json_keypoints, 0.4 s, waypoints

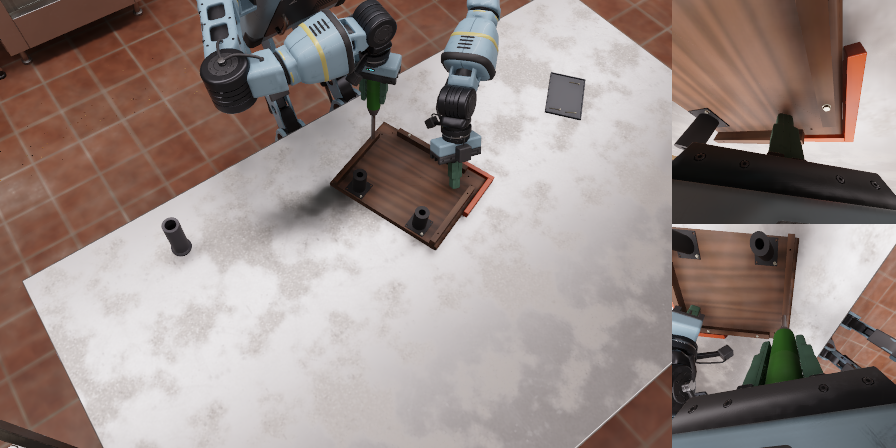R 448 -93 950, 5 4 -100, -81 -58 -6, 33. L 676 -7 792, 43 -19 -88, 26 96 -8, 0. Base. Camera 1117 -696 1961, -39 29 -88, 59 81 1
{"right": {"points": [442.0, -97.9, 1069.4, 469.4, -78.0, 951.2, 426.2, -109.0, 948.0]}, "left": {"points": [625.0, 15.8, 897.6, 678.8, 2.5, 790.7, 673.6, -16.7, 792.4]}, "base": [0.0, 0.0, 0.000]}

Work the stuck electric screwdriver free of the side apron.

{"right": {"points": [446.0, -98.8, 1069.4, 467.8, -81.4, 950.7, 432.8, -106.6, 948.5]}, "left": {"points": [627.7, 14.7, 870.8, 679.2, 1.1, 762.8, 674.0, -18.1, 764.6]}, "base": [0.1, 0.0, 0.000]}
